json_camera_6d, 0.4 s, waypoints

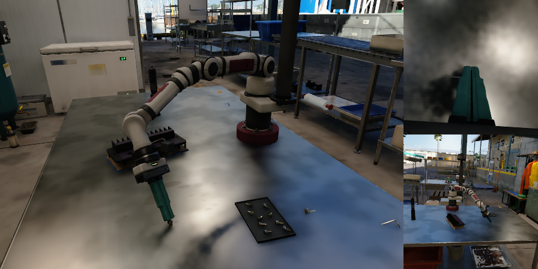R -84 199 696, 37 92 -14, -65 15 -75, 0. Camera 480, -2 -92 -40
{"arm": {"position": [-0.084, 0.199, 0.696], "rotation": [0.665, -0.365, -0.652, -0.650, 0.146, -0.745], "gripper": 0.000}}

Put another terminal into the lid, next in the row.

{"arm": {"position": [-0.084, 0.182, 0.694], "rotation": [0.658, -0.331, -0.676, -0.671, 0.151, -0.726], "gripper": 0.000}}
